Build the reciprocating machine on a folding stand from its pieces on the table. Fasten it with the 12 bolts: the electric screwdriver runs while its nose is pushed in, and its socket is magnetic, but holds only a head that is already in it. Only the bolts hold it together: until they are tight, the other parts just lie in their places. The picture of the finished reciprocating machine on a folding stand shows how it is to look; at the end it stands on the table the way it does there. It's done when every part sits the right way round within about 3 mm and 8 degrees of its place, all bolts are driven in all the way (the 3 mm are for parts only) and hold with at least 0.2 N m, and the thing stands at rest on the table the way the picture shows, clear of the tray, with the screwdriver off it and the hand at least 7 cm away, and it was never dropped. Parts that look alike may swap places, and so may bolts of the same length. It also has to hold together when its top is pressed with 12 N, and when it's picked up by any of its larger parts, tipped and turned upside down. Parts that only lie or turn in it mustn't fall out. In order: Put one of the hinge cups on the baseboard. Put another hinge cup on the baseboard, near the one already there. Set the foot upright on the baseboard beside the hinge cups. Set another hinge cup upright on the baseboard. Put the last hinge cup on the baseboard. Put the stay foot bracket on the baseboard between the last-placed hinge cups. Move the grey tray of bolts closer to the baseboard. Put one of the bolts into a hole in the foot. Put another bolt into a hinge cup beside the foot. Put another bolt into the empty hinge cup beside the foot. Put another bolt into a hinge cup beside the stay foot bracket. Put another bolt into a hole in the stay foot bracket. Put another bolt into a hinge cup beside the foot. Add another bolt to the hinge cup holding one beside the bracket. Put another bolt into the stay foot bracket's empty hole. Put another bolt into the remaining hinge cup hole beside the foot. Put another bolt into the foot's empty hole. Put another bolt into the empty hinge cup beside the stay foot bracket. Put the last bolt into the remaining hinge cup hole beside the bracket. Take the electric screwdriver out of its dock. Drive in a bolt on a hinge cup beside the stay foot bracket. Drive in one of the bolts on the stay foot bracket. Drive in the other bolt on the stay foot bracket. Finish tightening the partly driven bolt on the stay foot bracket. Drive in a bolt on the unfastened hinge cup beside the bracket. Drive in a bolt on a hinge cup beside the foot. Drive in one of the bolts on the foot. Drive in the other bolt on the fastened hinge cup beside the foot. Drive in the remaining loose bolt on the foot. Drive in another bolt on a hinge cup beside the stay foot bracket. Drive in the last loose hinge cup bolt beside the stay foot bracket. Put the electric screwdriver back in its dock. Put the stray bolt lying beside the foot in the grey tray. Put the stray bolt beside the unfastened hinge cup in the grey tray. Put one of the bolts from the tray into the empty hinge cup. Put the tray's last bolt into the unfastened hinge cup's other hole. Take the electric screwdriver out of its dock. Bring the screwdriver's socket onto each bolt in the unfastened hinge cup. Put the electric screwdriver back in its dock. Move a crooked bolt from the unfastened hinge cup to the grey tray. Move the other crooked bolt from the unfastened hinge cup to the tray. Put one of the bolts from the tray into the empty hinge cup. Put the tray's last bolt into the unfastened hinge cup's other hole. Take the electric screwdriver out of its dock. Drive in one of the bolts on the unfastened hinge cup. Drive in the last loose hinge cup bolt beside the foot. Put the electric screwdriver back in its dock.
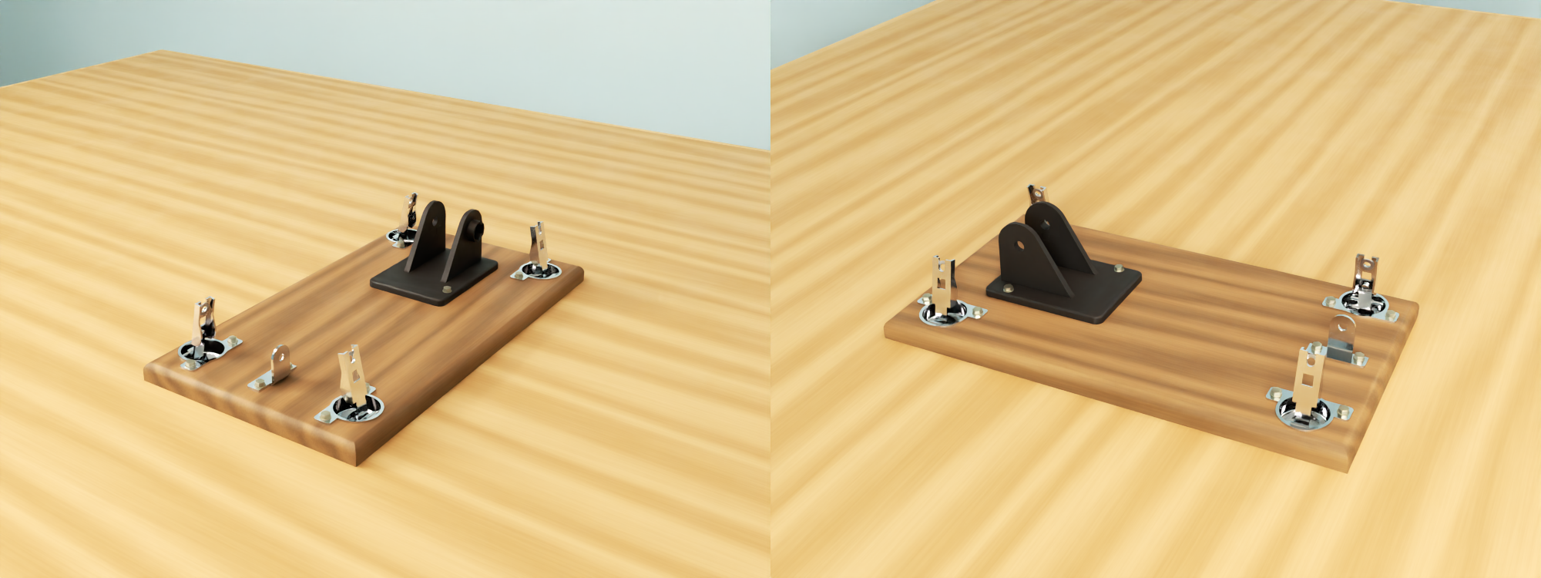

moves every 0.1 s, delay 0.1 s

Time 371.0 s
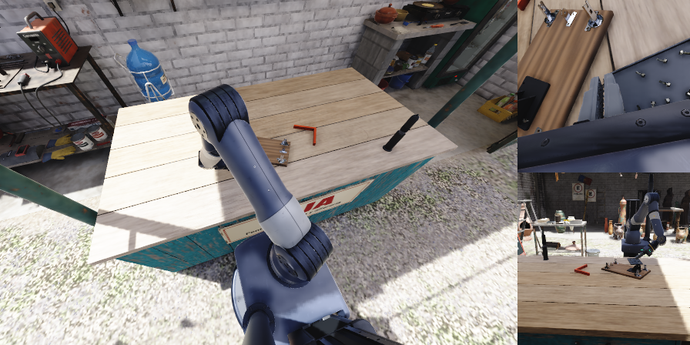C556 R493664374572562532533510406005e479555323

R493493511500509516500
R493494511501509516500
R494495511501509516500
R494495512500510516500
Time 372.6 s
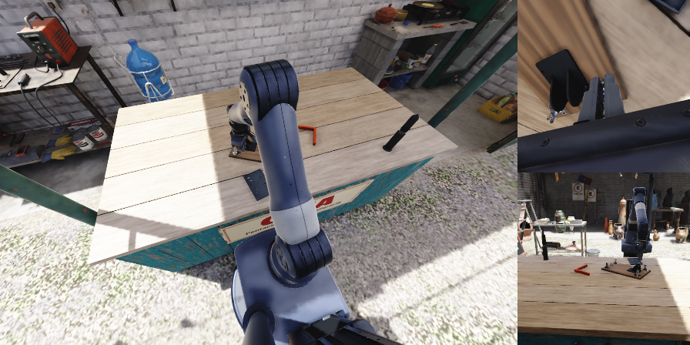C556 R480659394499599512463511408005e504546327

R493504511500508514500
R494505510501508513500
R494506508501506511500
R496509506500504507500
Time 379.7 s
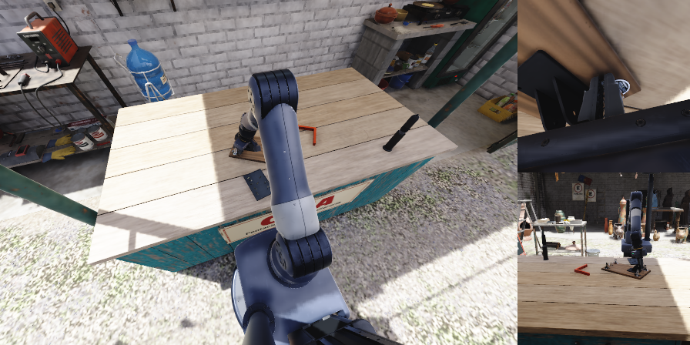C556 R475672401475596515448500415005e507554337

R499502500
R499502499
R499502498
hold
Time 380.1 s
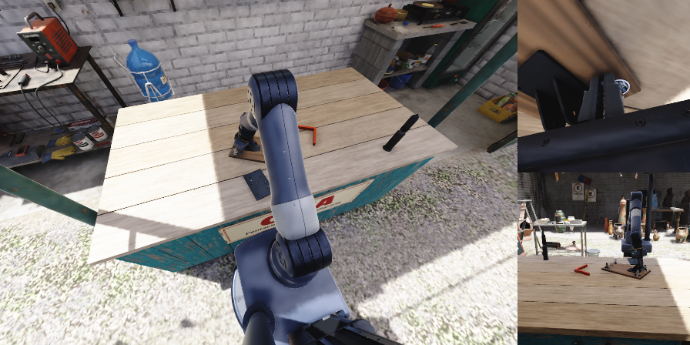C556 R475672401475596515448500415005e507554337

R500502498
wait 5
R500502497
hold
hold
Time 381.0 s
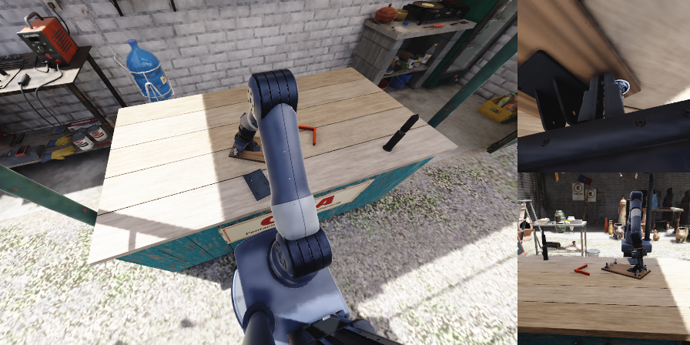C556 R475672401475596516448501415005e507554337

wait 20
R500502498
hold
R500501499499500500514
R500501499499500500508
hold
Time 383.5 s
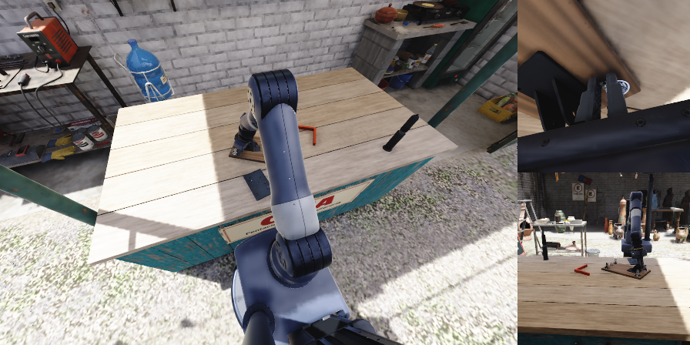C556 R475673401475596515448500415015e507554337

hold
hold
R501497499
R501495499
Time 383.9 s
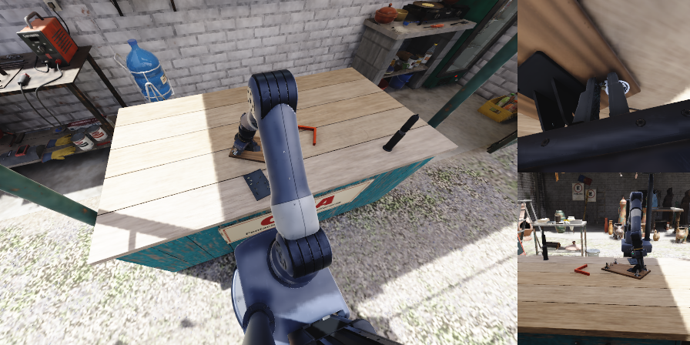C556 R475673401475596515448500415013e507554337

R501493500
R501491500
R501488499
R500486499
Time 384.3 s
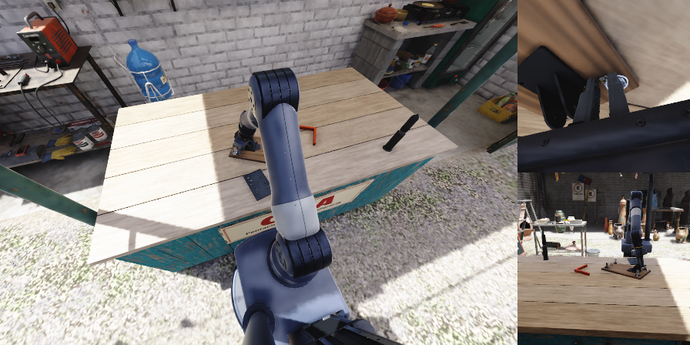C556 R475669401475596515448500415013e507553336

R500484499
R501482497501500499500
R504480491501498497500
R506482486501495494500
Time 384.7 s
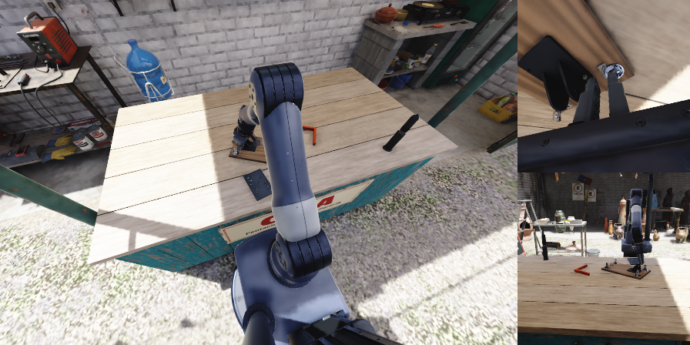C556 R476662400476596515448501415013e508549332

R507487484502492491500
R507493483503490489500
R506496485503488487500
R506497485503488487523
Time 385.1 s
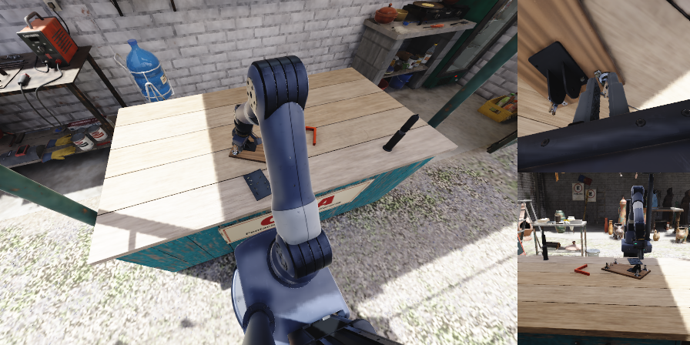C556 R479658393488598517460511409013e507543326

R507498486503489487500
R506499486503489487500
R506500486503488487500
R506500486504488486500
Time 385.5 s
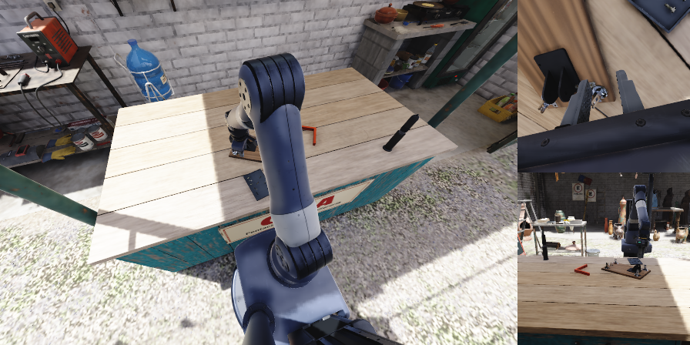C556 R481657387505598520480521404036e504541321

R506500487504489487500
R506500487503489487500
R507500487503489487500
R506501486503489487500
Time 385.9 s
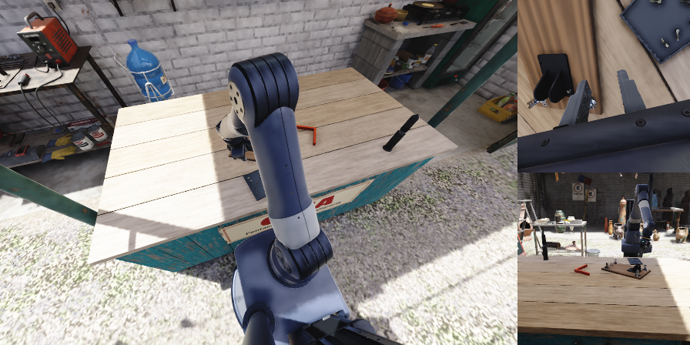C556 R484658382520594528502528404036e501539317

R506501486503488487500
R506501488503488487500
R506502488503489486500
R506502487503489487500
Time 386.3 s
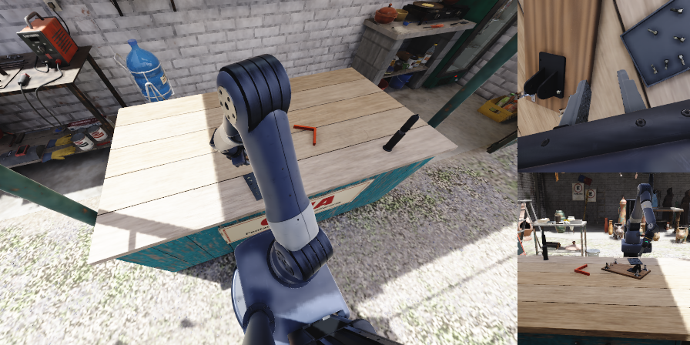C556 R486658376533587537525530408036e497539314

R506502487504489487500
R507502488504489487500
R507503488503489487500
R507503488503489487500
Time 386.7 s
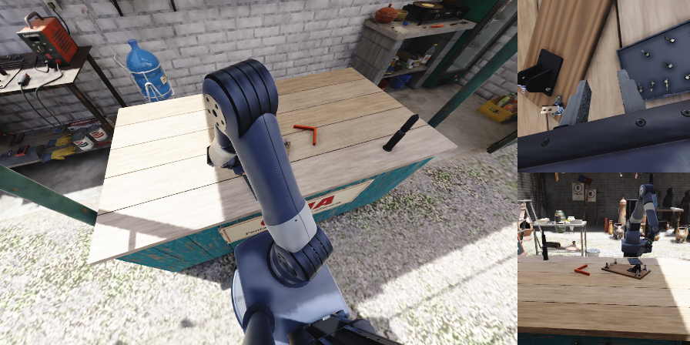C556 R489659371542577548546527415036e492540312

R507503488503488487500
R507503488503488487500
R507502489503489487500
R507503489504489487500
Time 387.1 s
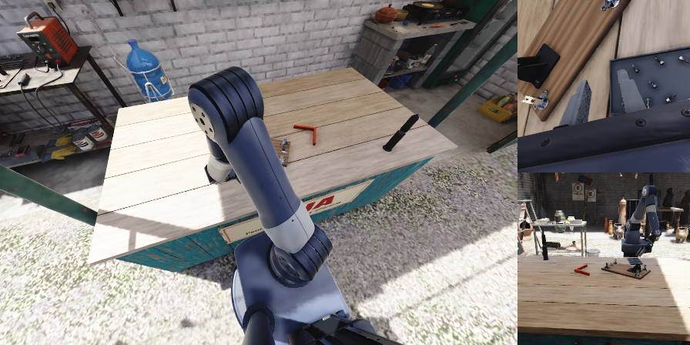C556 R491660366547566559565520426036e487542311

R508505488504489487500
R508505488503489487500
R507505489503490488500
R507505491503491490500
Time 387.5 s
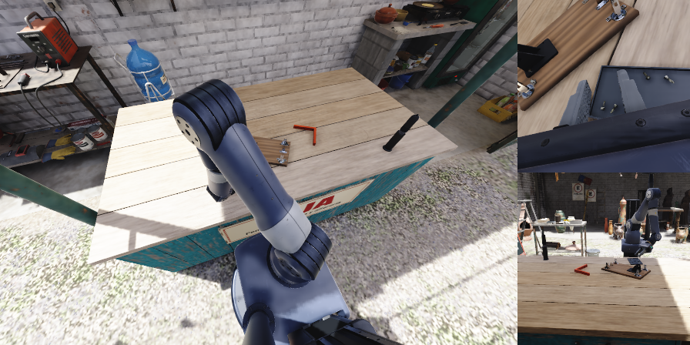C556 R494662361548553570579508440036e479547311

R508506493502493492500
R508507495501495494500
R507508498501497496500
R505507500
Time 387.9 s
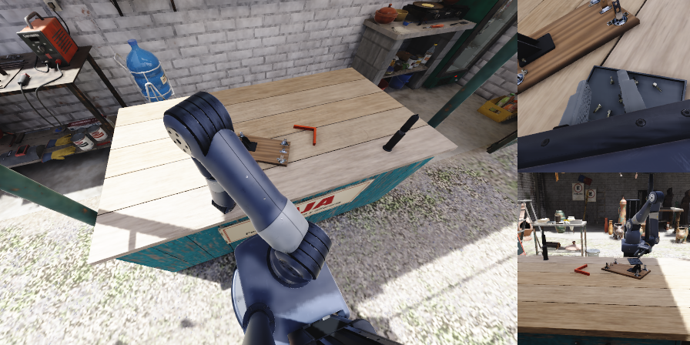C556 R497665359546546576585501448036e472553313

R503504500
hold
hold
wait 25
R501500500500500500477
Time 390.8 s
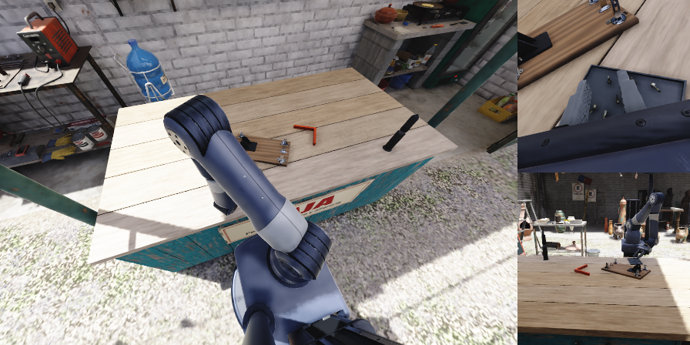C556 R498667359546545576585500448036e471556314

R504502503
R507505506500499500500
R507507507
R506508507
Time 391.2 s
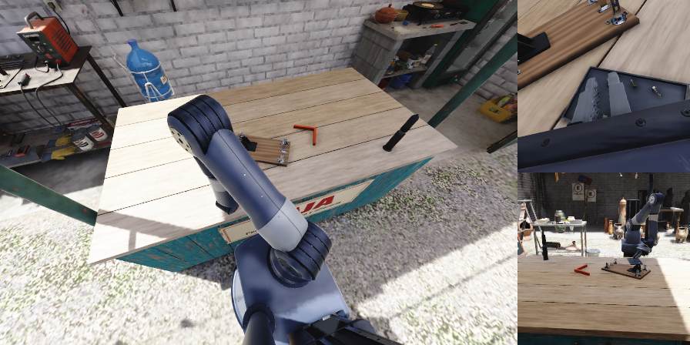C556 R500668361546545577586500449013e471557316

R505507506
R504507505
R503506503
R502506502
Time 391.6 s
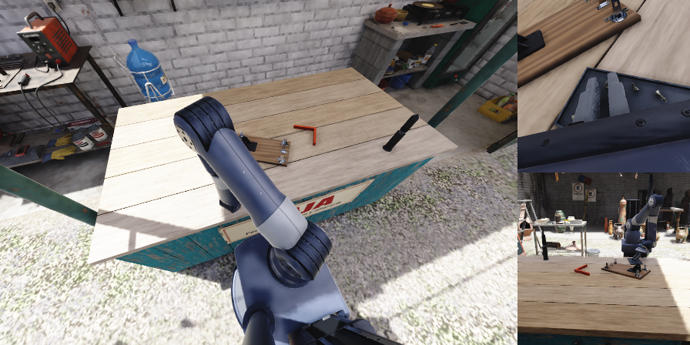C556 R501672363546545577586500449013e471560321

R501505501
R501504501
R501503500
R501502499
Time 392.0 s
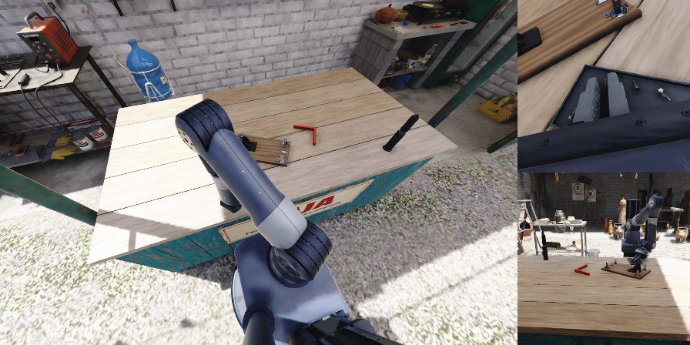C556 R502674364546545577586500449013e471563323

R501501499
hold
R501501500499500500487
hold
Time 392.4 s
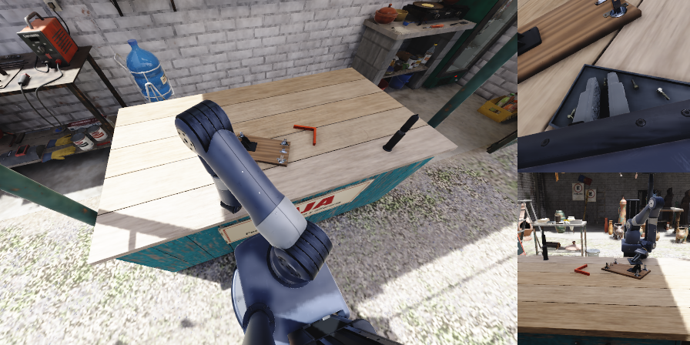C556 R502674364546545577586500449013e470563323

hold
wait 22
R501500500
R502495502501500502500
R504488504502501503500
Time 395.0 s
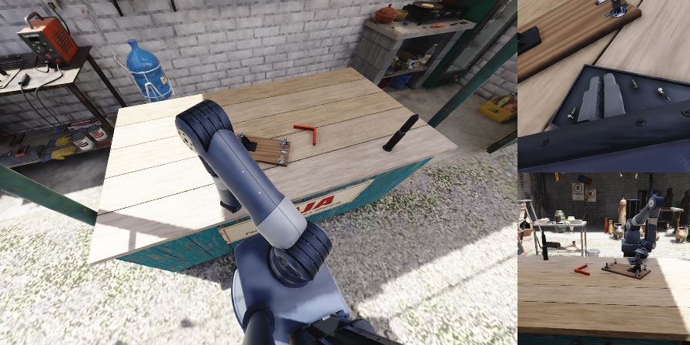C556 R502674364546545577586500449005e470563323

R505485506504504505500
R506487508505508507500
R506489510506510508500
R507491510507512509500
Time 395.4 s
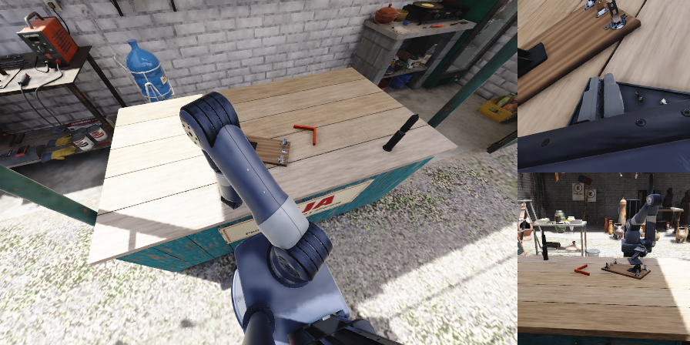C556 R503669366547544576582509444005e475558322

R507492510507513511500
R506493509507513511500
R506494509507513511500
R506495509507513511500
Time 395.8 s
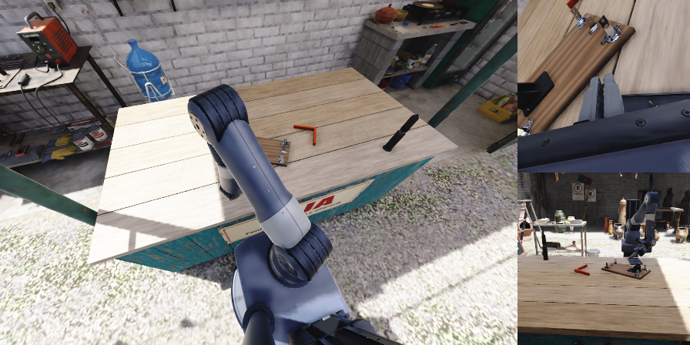C556 R506666371554544571568527431005e480555323

R507495509507513511500
R507496508507513511500
R506496508507513511500
R505496508507513511500
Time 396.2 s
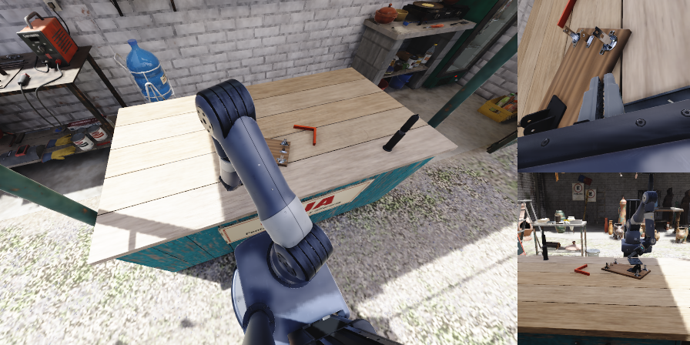C556 R508664375560547565547545424005e483553324

R505497508507513510500
R506497507507513510500
R505497507507514511500
R505497508507514511500
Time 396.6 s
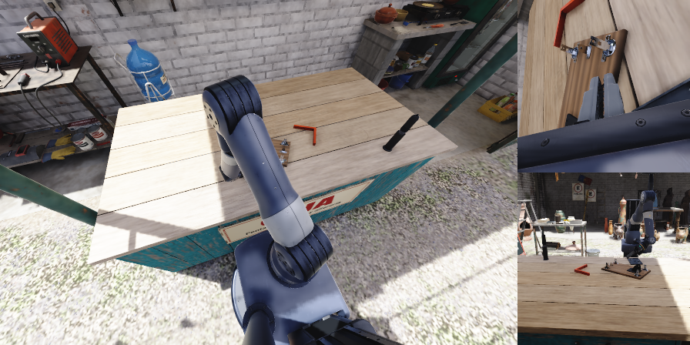C556 R510662378565550557523559423005e487552325

R506497508508513510500
R506498508508513510500
R505498507507513510500
R504497507507513510500
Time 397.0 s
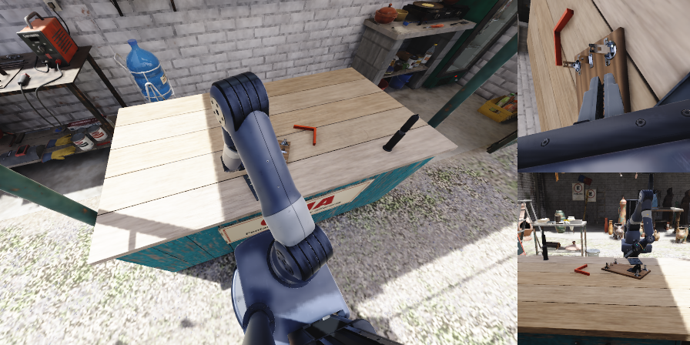C556 R513662382568554550497569428005e490551326

R505497508507513510500
R505498508507513510500
R505499508508514510500
R505499507508514510500
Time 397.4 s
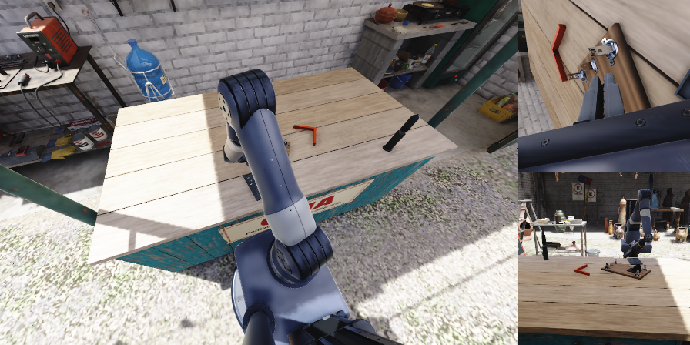C556 R514661385568560542473574439005e494550327

R504499507507513510500
R505498508507514510500
R505498508507514510500
R505498508508514510500
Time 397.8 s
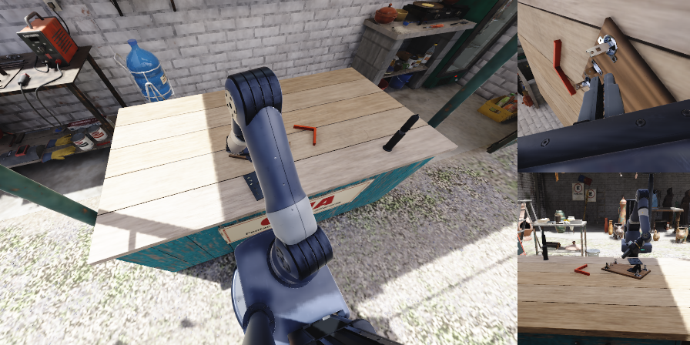C556 R516661389567565535450575456005e497549329

R505499507508514509500
R505499508507514509500
R504499508507514510500
R504499508507513510500
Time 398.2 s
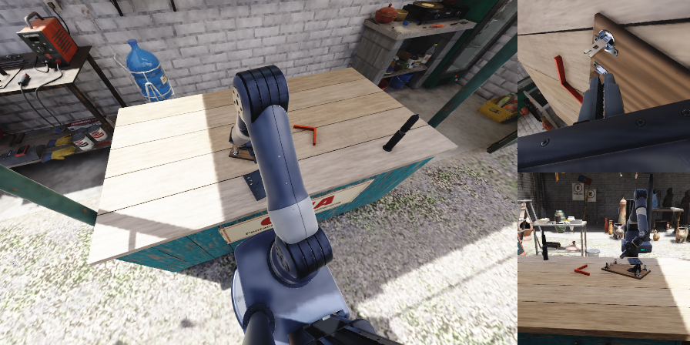C556 R518660392564571528432570477005e501549330

R504499508507514509500
R505499508507515509500
R505499508507515509500
R504499508507514509500
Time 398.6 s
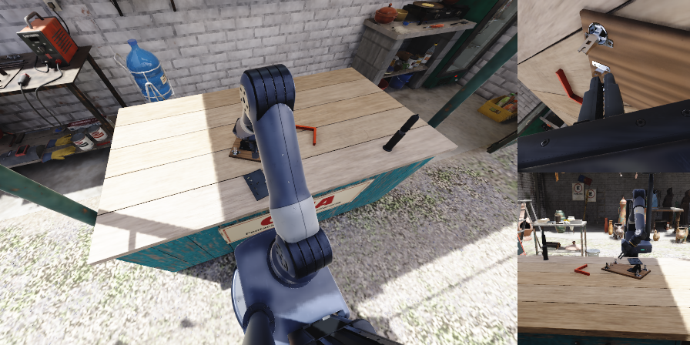C556 R519660396559577523421561500005e504549332

R504499509507514509500
R505499509507514509500
R505499509507515509500
R504499508507515509500
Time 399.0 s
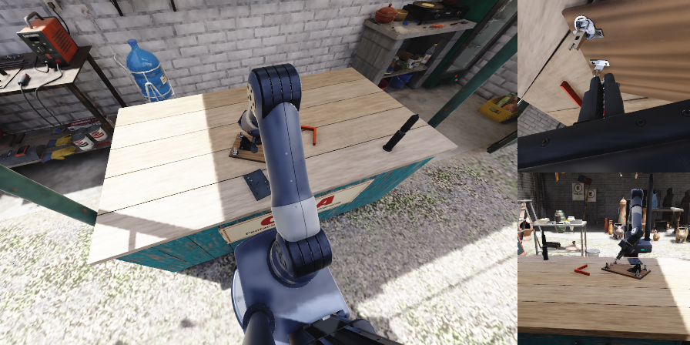C556 R521660400553583519416548524005e507550333

R505500509506515509500
R505500509506515509500
R505500509506514509500
R505500509506515509500
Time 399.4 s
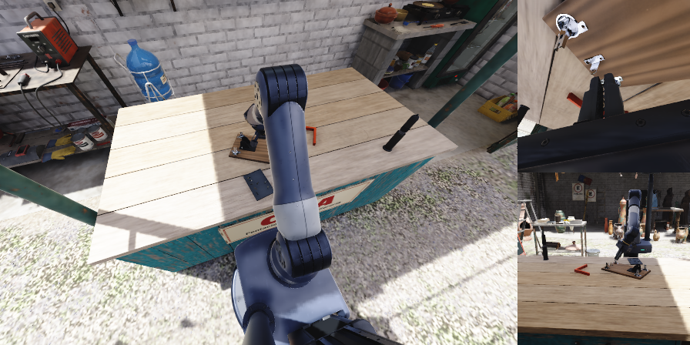C556 R523660405546587516419534547005e511550335

R506501509506515509500
R505501510506515509500
R505501510506515509500
R505502510505515508500
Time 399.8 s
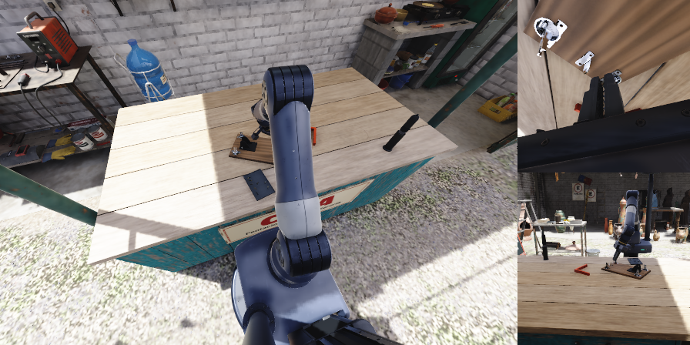C556 R525661409537592515429518568005e515551337

R506503509505514508500
R506503509505513508500
R505503509504512507500
R504505508503510505500
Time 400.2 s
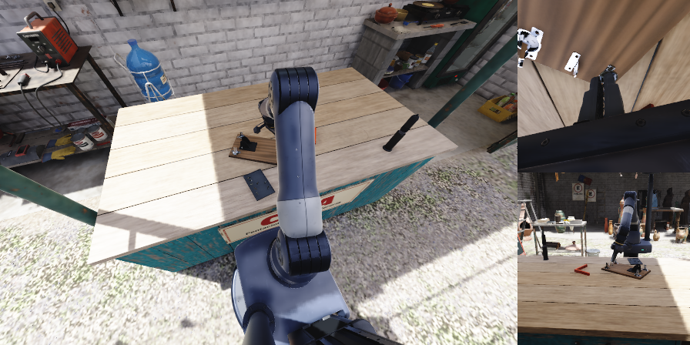C556 R527662413529595515444505582005e518553339

R504508506501506503500
R503510504
R502506502
R501502500500500500500
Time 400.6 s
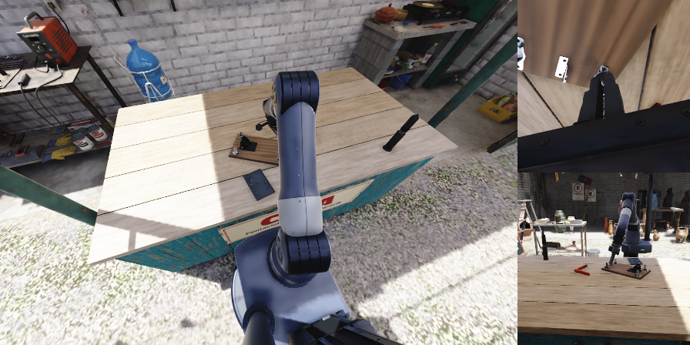C556 R529665417525596514452500588005e520556342

hold
R500499499
hold
hold
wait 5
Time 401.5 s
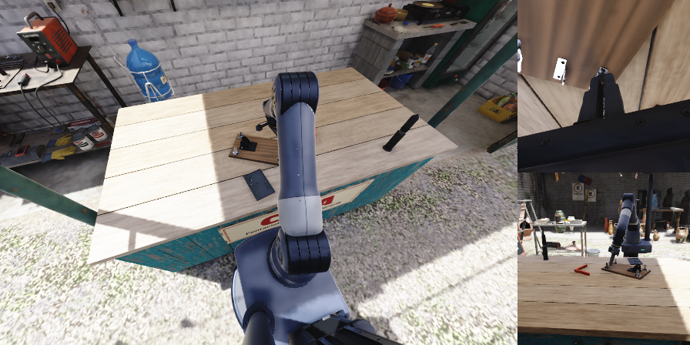C556 R529666417525596514452500588005e520557342

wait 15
R500501499
R500503499
R500504499
R500504499
R500504499
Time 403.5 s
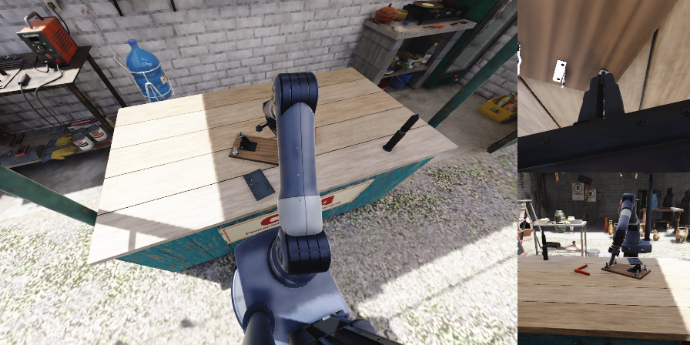C556 R529667417525596514452500588005e520558343

R500504499
R501504499
R501503500
R501502500
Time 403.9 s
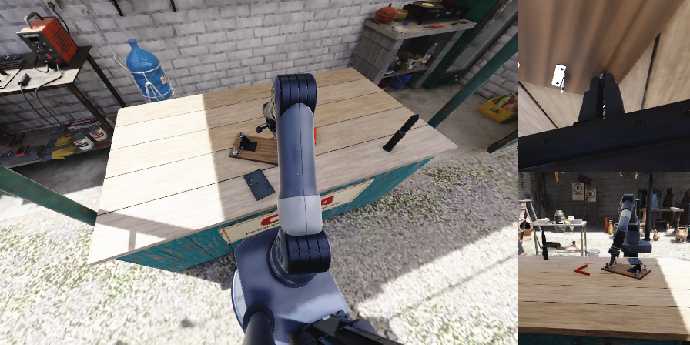C556 R529669417525596514452500588005e520559344

R500501500
R500501499
hold
R500500499
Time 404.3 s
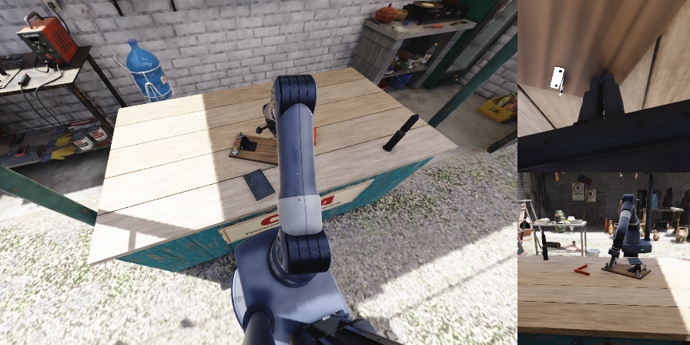C556 R529671417525596514452500588005e520559344

hold
R500500499
R501501499
R501501499
R501501499
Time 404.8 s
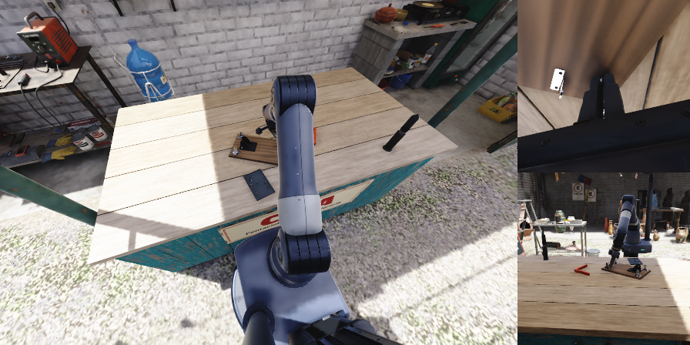C556 R529671417525596514452500588005e520560344

R500501499
R500501500
R500501500
R500501499
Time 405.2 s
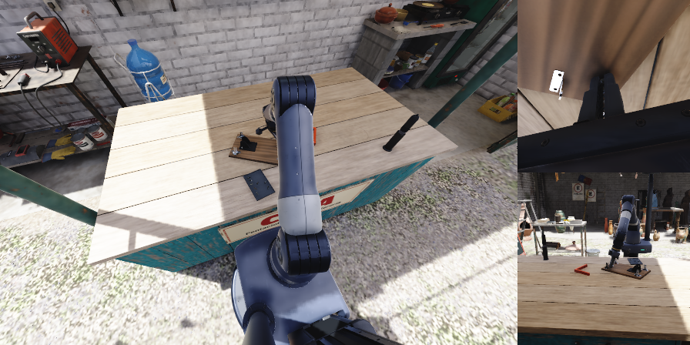C556 R529672417525596514452500588005e520560345

R500501499
R500501499
R500502499
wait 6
R501502498
R501502499
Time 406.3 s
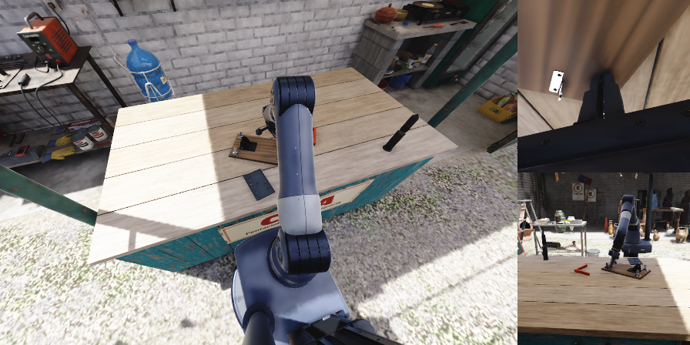C556 R529672417526596514452500588005e519560345

hold
R501502500
R500502501
R499502500
hold
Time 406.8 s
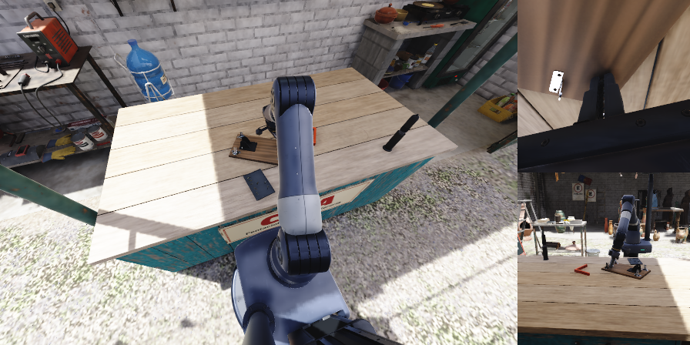C556 R529672417526596514452500588005e520560345

R499502499
R499502498
R500502498
R501502498
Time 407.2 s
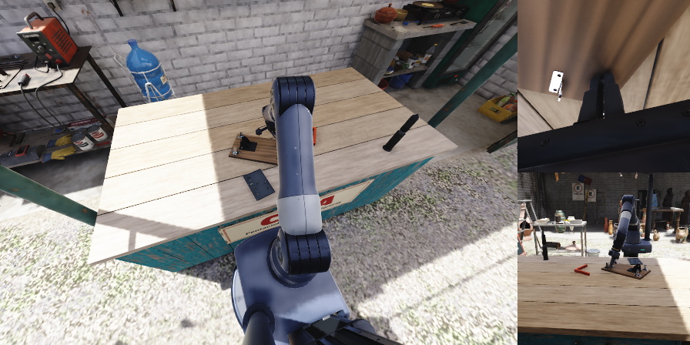C556 R529672417526596514452500588005e519560345

hold
hold
hold
hold
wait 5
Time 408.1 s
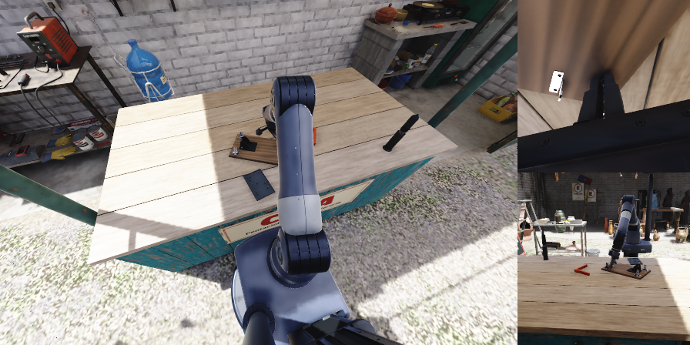C556 R529672417526596514452500588005e520560345

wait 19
R500502499499501500515
R500502499499501500508
hold
hold
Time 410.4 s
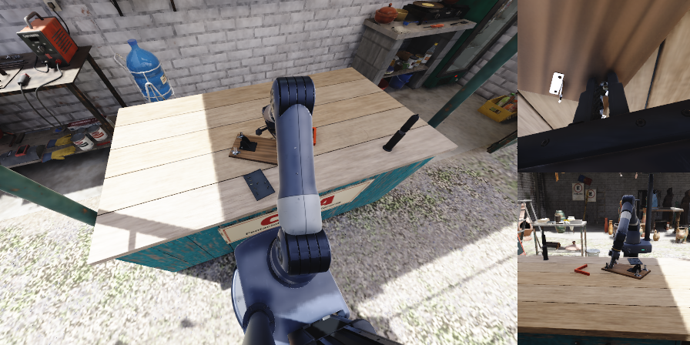C556 R529673417526596513453501588013e519561345

R501499499
R501498499
R500496500
R500494500
